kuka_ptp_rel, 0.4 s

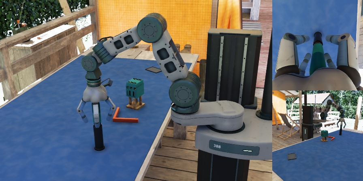R joints 68 20 21 106 0 53 -112, 137 -531 149, 0 0 -100, 91 42 0, 76, tips 0 -47 157, 48 0 158, 0 47 158, -48 0 158. Torso joints 572. Base. Camera 1276 45 823, -87 -30 -40, -31 95 -3

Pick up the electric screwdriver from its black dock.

PTP_REL {A1 -0.02, A2 0.00, A3 0.37, A4 0.18, A5 0.00, A6 -0.54, A7 0.02}
GRIP(72.7)
SET_thumb({thumb_x 0.0, thumb_y 2.7, thumb_z -0.4})
SET_index({index_x -2.6, index_y 0.0, index_z -0.2})
SET_middle({middle_x 0.0, middle_y -3.4, middle_z -0.1})
SET_ring({ring_x 2.7, ring_y 0.0, ring_z -0.2})
